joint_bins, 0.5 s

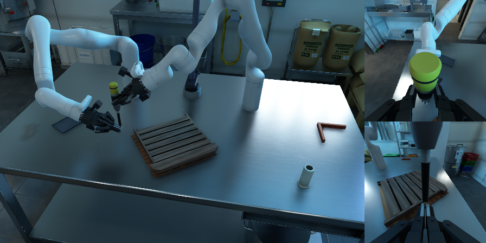R joints -50 68 -48 94 -24 57 125, 519 -240 133, 0 93 -38, 100 0 0, 1. L joints 33 37 -1 83 -68 43 -81, 519 -207 281, 6 -81 -58, -100 -8 0, 31. Camera 1415 218 914, -78 -15 -61, -19 98 0

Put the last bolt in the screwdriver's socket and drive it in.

128 128 128 128 128 128 128 0 127 130 126 131 125 126 134 1
